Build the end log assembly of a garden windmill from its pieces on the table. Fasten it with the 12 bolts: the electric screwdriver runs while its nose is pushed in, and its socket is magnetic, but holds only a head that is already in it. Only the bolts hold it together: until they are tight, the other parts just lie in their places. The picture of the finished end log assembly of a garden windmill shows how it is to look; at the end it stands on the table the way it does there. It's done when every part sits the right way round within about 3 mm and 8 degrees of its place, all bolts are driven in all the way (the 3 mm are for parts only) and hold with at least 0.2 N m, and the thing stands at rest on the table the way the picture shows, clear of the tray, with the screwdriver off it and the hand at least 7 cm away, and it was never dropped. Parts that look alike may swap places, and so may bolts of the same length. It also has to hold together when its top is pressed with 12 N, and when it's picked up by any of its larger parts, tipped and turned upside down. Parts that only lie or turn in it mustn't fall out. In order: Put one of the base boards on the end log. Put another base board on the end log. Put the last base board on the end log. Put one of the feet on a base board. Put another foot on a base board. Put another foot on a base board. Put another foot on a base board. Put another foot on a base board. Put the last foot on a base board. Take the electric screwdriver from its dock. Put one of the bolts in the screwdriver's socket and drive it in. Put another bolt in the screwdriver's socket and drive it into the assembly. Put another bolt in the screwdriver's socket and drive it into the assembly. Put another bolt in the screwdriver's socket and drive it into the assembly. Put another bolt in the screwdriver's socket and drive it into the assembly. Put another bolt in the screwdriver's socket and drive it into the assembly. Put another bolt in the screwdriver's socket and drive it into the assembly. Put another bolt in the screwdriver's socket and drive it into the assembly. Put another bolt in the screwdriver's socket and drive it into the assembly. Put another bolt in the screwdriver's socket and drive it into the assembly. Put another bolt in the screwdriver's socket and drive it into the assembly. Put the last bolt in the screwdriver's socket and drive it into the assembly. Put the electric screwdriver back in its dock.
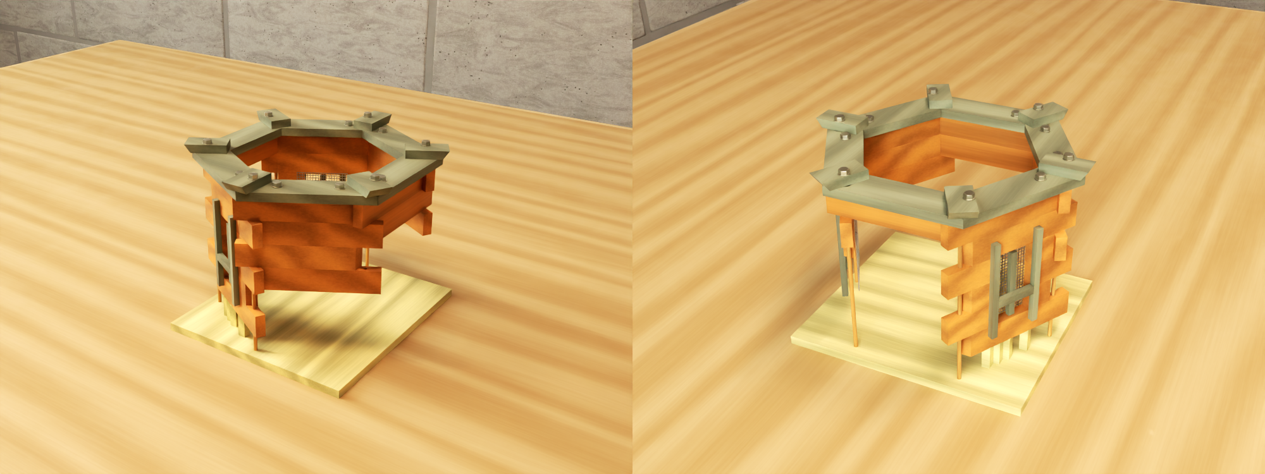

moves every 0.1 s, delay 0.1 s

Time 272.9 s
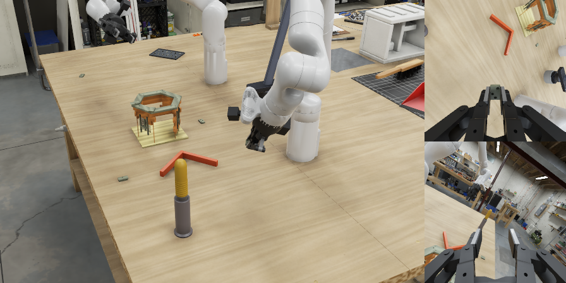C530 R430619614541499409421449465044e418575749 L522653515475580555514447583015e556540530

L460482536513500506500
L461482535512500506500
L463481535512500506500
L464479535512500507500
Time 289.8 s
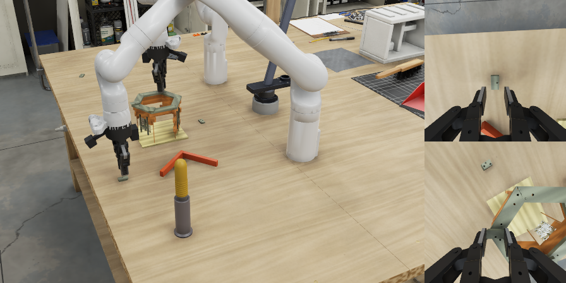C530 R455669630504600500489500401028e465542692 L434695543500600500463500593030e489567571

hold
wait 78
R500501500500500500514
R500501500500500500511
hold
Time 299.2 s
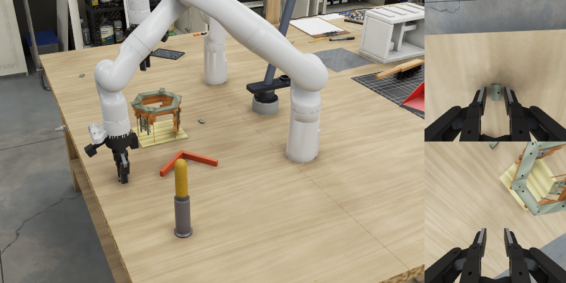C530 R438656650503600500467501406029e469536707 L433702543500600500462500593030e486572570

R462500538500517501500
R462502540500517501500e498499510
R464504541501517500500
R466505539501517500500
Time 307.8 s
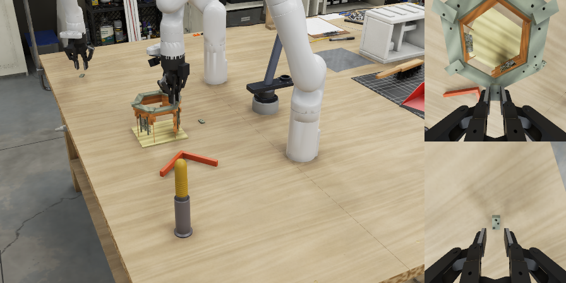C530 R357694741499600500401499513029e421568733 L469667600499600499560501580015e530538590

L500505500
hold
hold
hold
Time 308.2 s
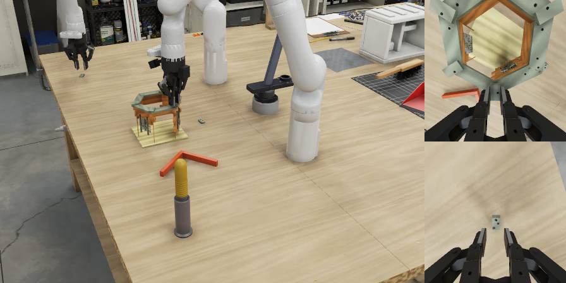C530 R357694741499600500401499513029e421568733 L469668600498600499559502581015e529538590

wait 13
L499500499501500499500
hold
hold
hold
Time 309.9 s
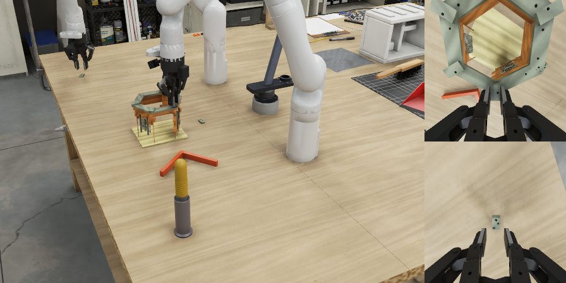C530 R357694741499600500401499513029e421568733 L469668600499600500559500580015e529538590

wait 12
L500501500
L500503500
L500503500
L499502500
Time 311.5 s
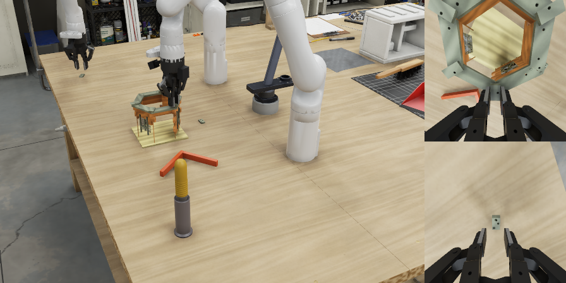C530 R357694741499600500401499513029e421568733 L469669600499600500559500581015e528538590

hold
hold
hold
hold
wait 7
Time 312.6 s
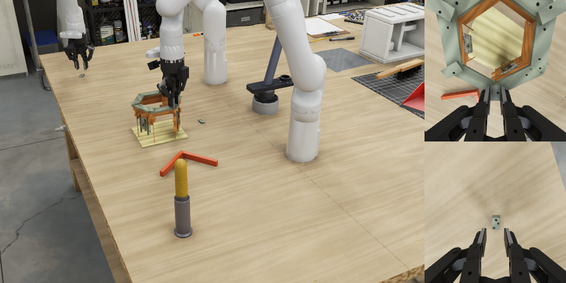C530 R357694741499600500401499513029e421568733 L468669600499600500559500581015e528538590

hold
hold
hold
hold
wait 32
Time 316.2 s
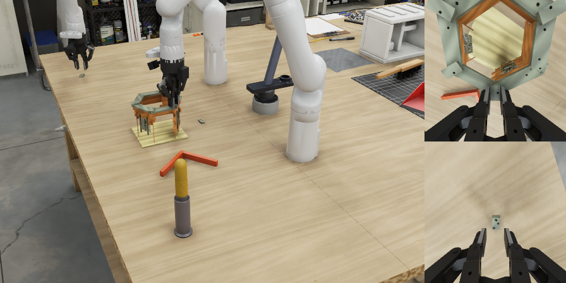C530 R357694741499600500401499513029e421568733 L468669600499600500559500581015e528538590

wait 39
L500501500500500500515
L500501500500500500511
hold
hold
L500498500
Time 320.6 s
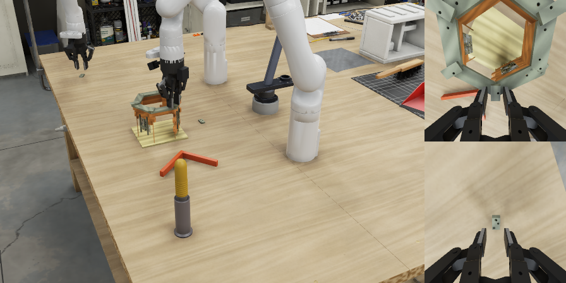C530 R357694741499600500401499513029e421568733 L468669600499600500559500581026e528538590

R500504498 L500493500
R499508497 L500487500501500501500
R500514497 L497481499502501502500
R499514498 L494477499505502502518
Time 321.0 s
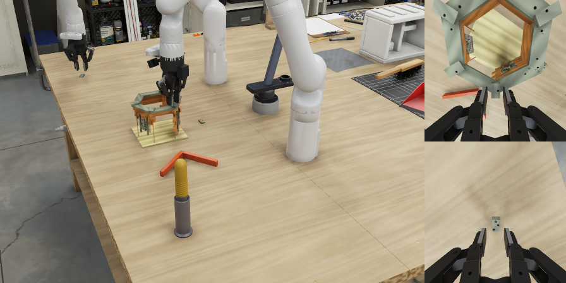C530 R357695740499600500401499513029e420569733 L468667600499600500559500580026e530537589

R500512499 L490476499511504505500
R500508499 L488479499515505507500e513493468
R500504500 L486481499516506508500e511495463
L486483499517506509500
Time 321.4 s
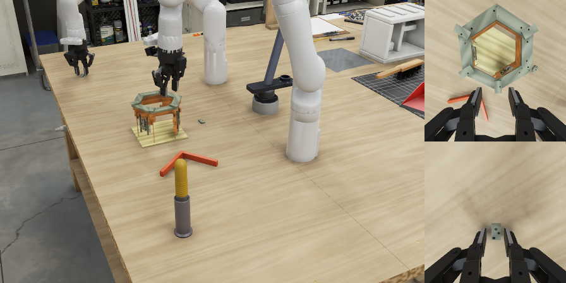C530 R356701740499600500401499513029e418571733 L465658600494599511563495578044e535535581

R500500501500500500470 L486484498517506509500e506499467
L486486498516506509500e504501465
L485487499516505510500e501504464
L486487499517505510500e499506461
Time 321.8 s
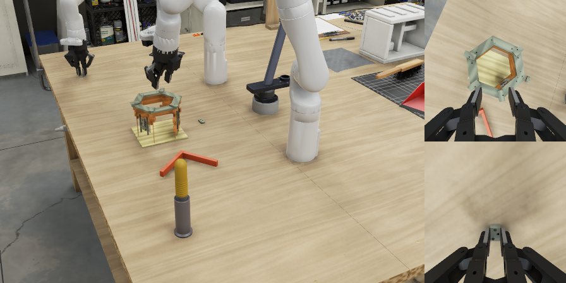C530 R356701740499600500401499513016e418571733 L459651600484592534570487570044e538534567

L485486498517505511500e498509456
L483485497517505512500e497513449
L482484497519505513500e496520439
L481482495520506514500e496529429
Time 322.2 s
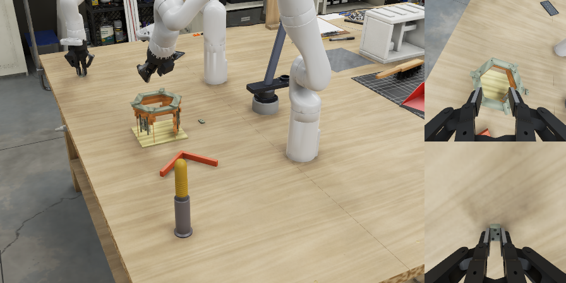C530 R356701740499600500401499513015e418572733 L452645599473577558579483559044e538537550

L482480493521505516500e498537424
R500499500 L483479492521505517500
R499494499 L484479492521504517500
R500486498 L485478491521503517500
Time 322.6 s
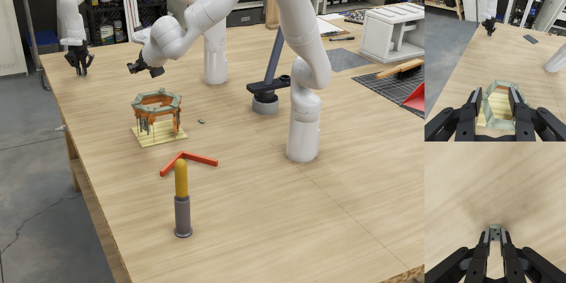C530 R356701740499600500401499513015e418571733 L445637597464551578586486548044e537550522

R502473494499501500500 L487477490521503517500
R507464488497502498500 L490476489520502517500
R513460479494504496500 L496477489517501515500
R519461471490507495500 L500478491513500512500
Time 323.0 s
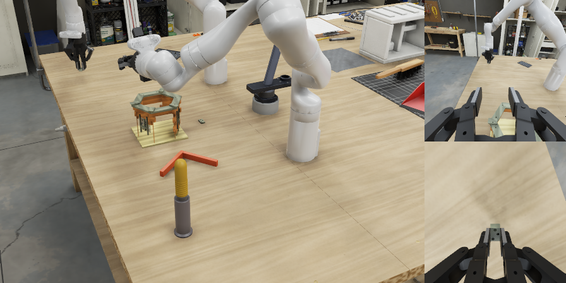C530 R357693738499600499401499514015e422566732 L440628594460522589591494542044e535572499

R522465466488509493500 L501482499508500507500
R522468464487509492500 L500488508505500503500
R523470461486509490500 L498494513
R523470461486510490500 L497499511
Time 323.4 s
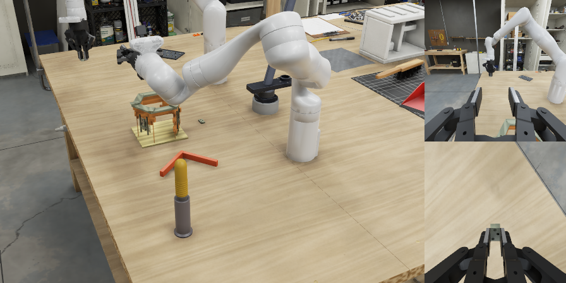C530 R366676723507598482404511525015e429559734 L439619592459501591591500541044e536581492

R523472460487509490500
R523473459487509489500
R524474459487509489500
R526474461487509489500e508493500
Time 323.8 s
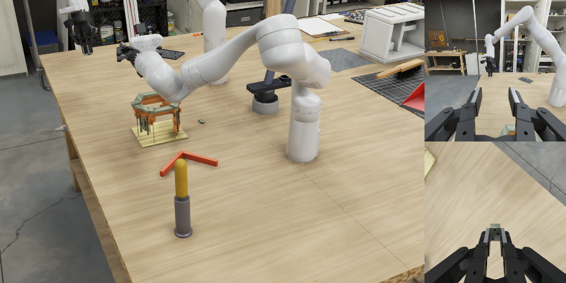C530 R376664706516591463411530534015e433555735 L439619595459500591591500541044e535582492

R527474461487508488500 L500500500
R526475461487508488500
R526477459488508487500
R526476457488508487500
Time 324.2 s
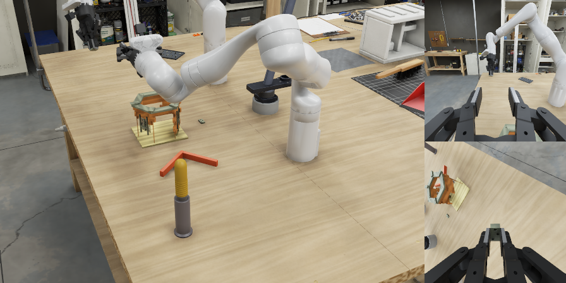C530 R387653690525580445422550537015e436552735 L439619595459500591591500541044e535582492

R526476457488507487500
R526477459488506486500
R525478460488506486500
R525480460489506486500
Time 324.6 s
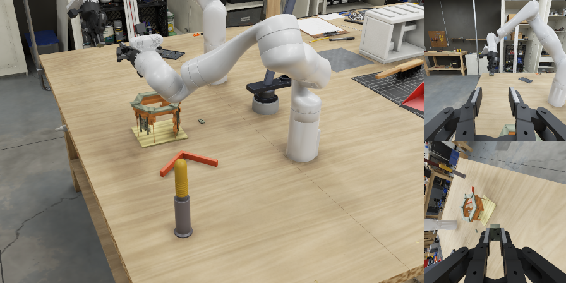C530 R398643672532564430437569535015e439550735 L439619595459500591591500541044e535582492

R525479459489505486500
R525478459489505485500
R525479458489504485500
R525480457489504485500
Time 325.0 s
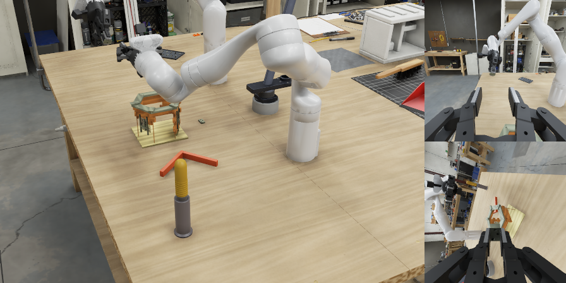C530 R409634654537545419456586527015e439550733 L439619595459500591591500541044e535582492

R524482455490503485500
R523483456490503485500
R524485457490503485500
R524486459490503485500
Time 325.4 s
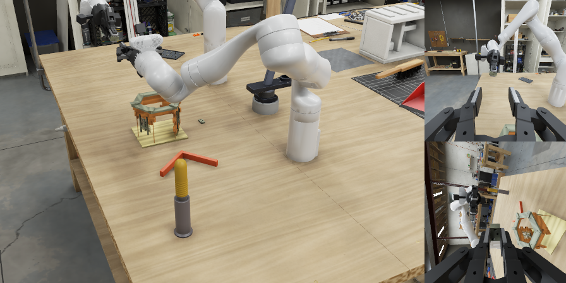C530 R419626635541523412476596514015e436552730 L439619595459500591591500541044e535582492

R525486460491501486500
R523489462493501489500
R520493466495501493500
R516497471
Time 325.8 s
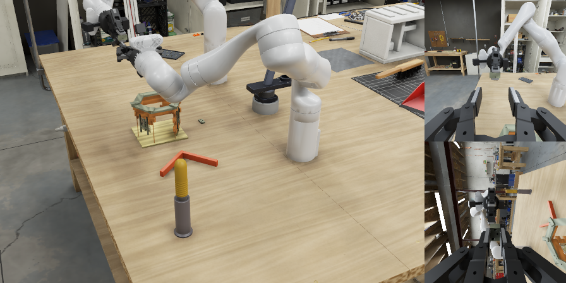C530 R429620618542504409496600502015e431556725 L439619595459500591591500541044e535582492

R510499479499500499500
R506500487
R502500494
hold
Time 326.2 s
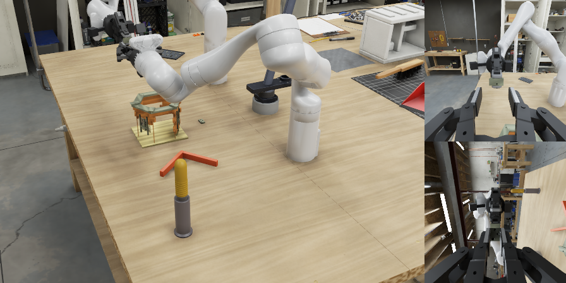C530 R434619608542500409499600500015e430557720 L439619595459500591591500541044e535582492

hold
hold
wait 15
L499500502
L499500505499500500500
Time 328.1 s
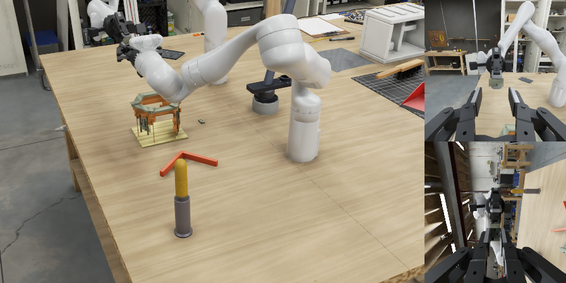C530 R434619608542500409499600500015e430557719 L439619595459500591591500541044e535582492

L498499510498500500500
L496498515497500499500
L496498516
L496499512
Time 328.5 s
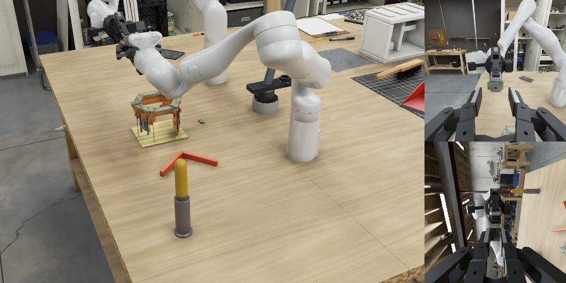C530 R434619608542500409499600500015e431557719 L438619598459502591591501541044e533580494

L497501506
hold
hold
hold
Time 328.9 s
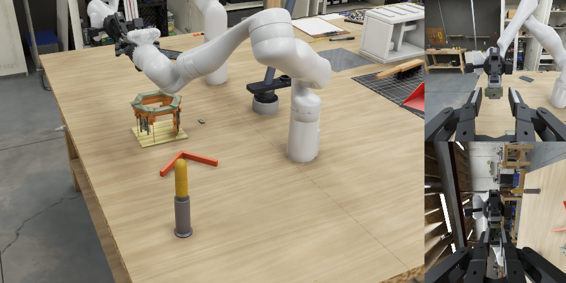C530 R434619608542500409499600500015e430557719 L436619603459504591591501541044e531580495

L500500499500500500460
L500500500500500500460
L500500500499500500460
hold
R499500500 L501500501500500500490
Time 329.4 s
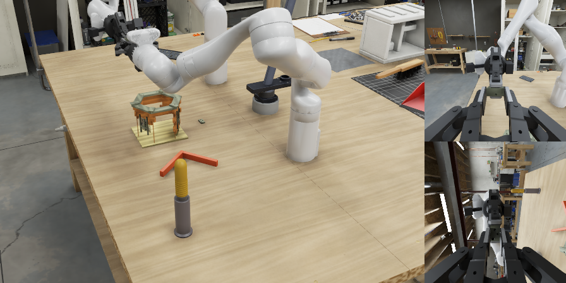C530 R434619608541500409499600500015e431557719 L436619602459504591591501541029e531580495

L500500501500500500490
L501500501500500500490
hold
hold
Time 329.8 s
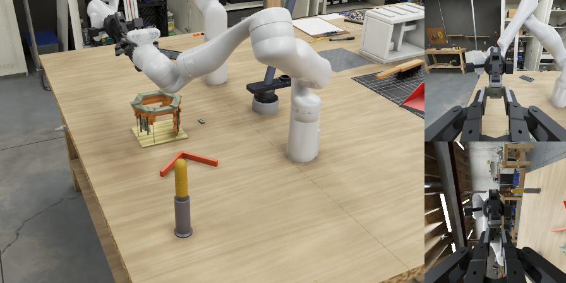C530 R434619608542500409499600500015e430557719 L436619602458504591591501542028e531580495

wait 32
R499500500500501500514
R499500500500501500513
hold
hold
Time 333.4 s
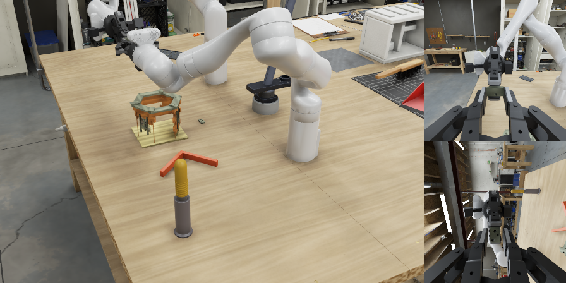C530 R434619608541500409499600500030e430557720 L437619603459504591591501541028e531580495

hold
R498500503
R495501509
R492500520
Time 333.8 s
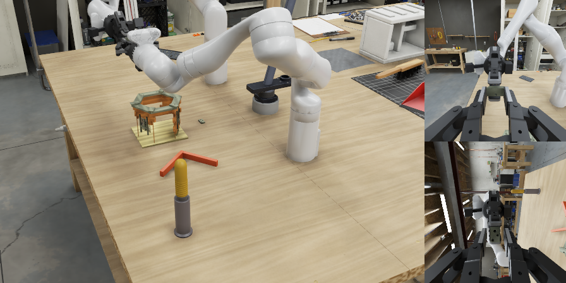C530 R434619608541500409499600500028e431557720 L437619603459504591591501541028e531580495

R492499532500500501500
R500496539502499505500
R513494541504499510505
R526493540506498517500 L501502499498500500500
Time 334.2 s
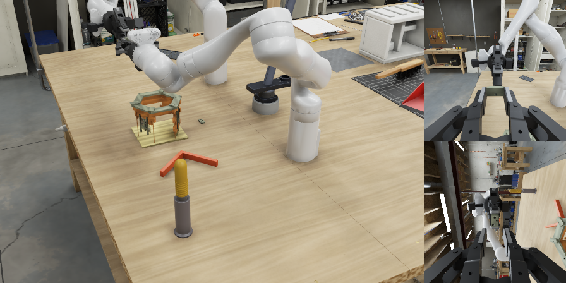C530 R431619618541501409498600500028e433554727 L437619603459504591591501541028e531580495

R531495540508497522500 L503506498494500501500
R535498538510496525497 L504510501488501502500
R538501535511494526500 L504515507482502503500
R541508532511492526500 L503518513477503504500
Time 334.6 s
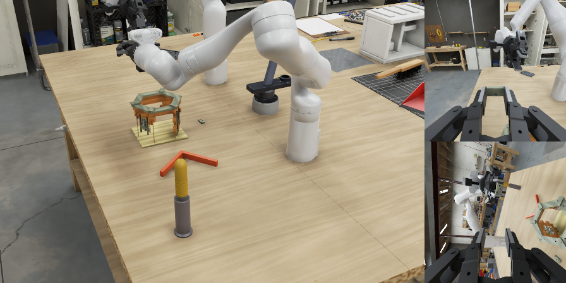C530 R443617637539524411467594511033e458538732 L438621602459511590591506541028e532575498

R542515530511491525507 L501520515474504504500
R543523525512490524500 L500519515473506503500
R543529516512489524500 L499518514473507503500
R541534508512488524500 L499519513473507503500
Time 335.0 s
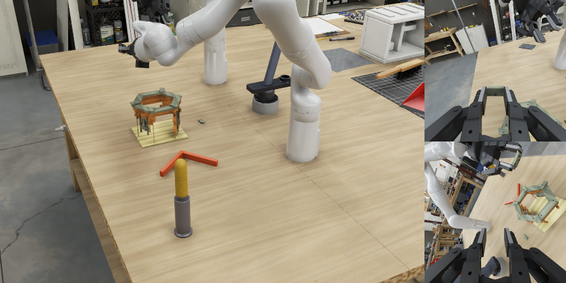C530 R461622650535551422435573519029e489529730 L438629608463540584593524529028e531558515

R537537503513487523500 L500520513473508502500
R530537498513486521500 L500519512475509501500
R523537494512486518500 L499517510477509501500
R518535491511488516500 L499516509479509500500
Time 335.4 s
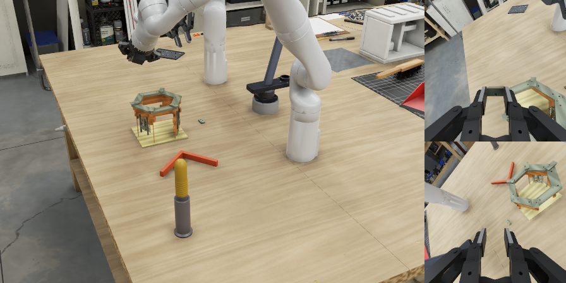C530 R476638651528574439412545514030e507528728 L438638613471567568594534507028e527546537

R515531491510489514500 L499513508481508500500
R512526491509490512500 L500512507484508499500
R510525491508490511500 L500512507485508499500
R509524491508491510500e471501487 L500513506486508498500
